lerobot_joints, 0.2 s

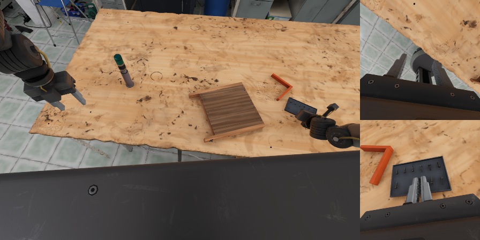R joints 52 71 -121 84 23 -37 -63, 452 -665 28, 67 -40 -63, -52 -85 -1, 6. L joints 104 55 -106 126 -82 4 -4, 419 350 269, 0 0 -100, 26 -96 0, 60. Torso joints 810. Base. Camera 112 -4 725, 44 -3 -90, -6 -100 0
{"right_j1.pos": 51.7, "right_j2.pos": 71.2, "right_j3.pos": -121.3, "right_j4.pos": 84.1, "right_j5.pos": 22.9, "right_j6.pos": -37.3, "right_j7.pos": -63.2, "right_grip.pos": 5, "left_j1.pos": 104.0, "left_j2.pos": 55.0, "left_j3.pos": -106.0, "left_j4.pos": 126.3, "left_j5.pos": -81.9, "left_j6.pos": 3.7, "left_j7.pos": -4.4, "left_grip.pos": 54, "t1.pos": 810.4, "forward.pos": 0.0, "left.pos": 0.0, "turn_left.pos": 0.0}

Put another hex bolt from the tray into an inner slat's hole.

{"right_j1.pos": 56.0, "right_j2.pos": 75.5, "right_j3.pos": -119.2, "right_j4.pos": 92.4, "right_j5.pos": 15.7, "right_j6.pos": -37.5, "right_j7.pos": -63.6, "right_grip.pos": 0, "left_j1.pos": 104.0, "left_j2.pos": 55.1, "left_j3.pos": -106.0, "left_j4.pos": 126.2, "left_j5.pos": -81.9, "left_j6.pos": 3.7, "left_j7.pos": -4.5, "left_grip.pos": 54, "t1.pos": 810.4, "forward.pos": 0.0, "left.pos": 0.0, "turn_left.pos": 0.0}
